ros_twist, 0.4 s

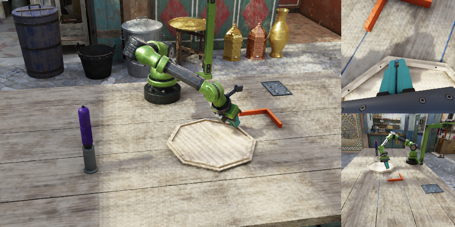R 341 236 801, -30 53 -79, 83 55 6, 6. Camera 1481 -205 1527, -86 14 -50, 16 99 1

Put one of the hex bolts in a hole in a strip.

twist: {linear: {x: 0.001, y: 0.002, z: -0.007}, angular: {x: 0.00, y: 0.00, z: 0.00}}
gripper: {position: 0.000}
